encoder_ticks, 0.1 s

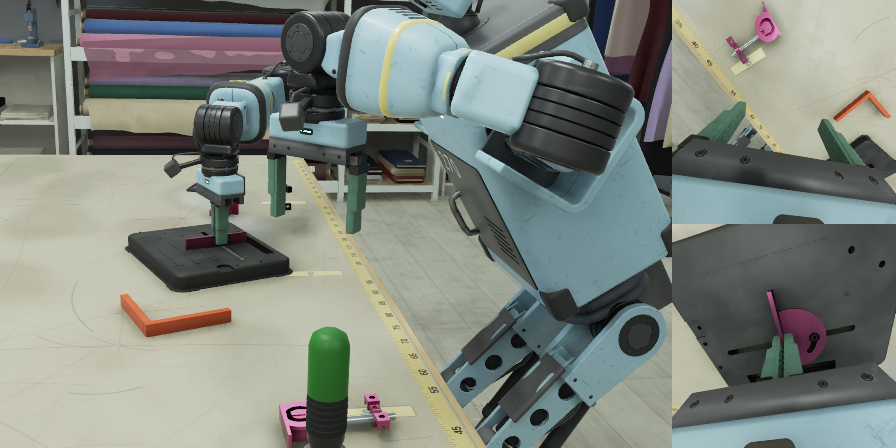R joints 115 35 -94 101 84 -84 44, 512 -149 45, -1 0 -100, 37 -93 0, 3. L joints 150 71 -102 122 -74 98 99, 410 339 222, 0 -1 -100, 74 -67 1, 101. Torso joints 347. Base. Camera 554 1289 488, -17 -95 -28, -99 17 4
3362,2443,982,3195,3005,1092,2554,3,3756,2858,887,3432,1206,3163,3171,101,347,0,0,2048

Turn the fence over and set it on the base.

3360,2443,981,3194,3003,1094,2554,17,3756,2858,887,3432,1206,3163,3171,101,347,0,0,2048
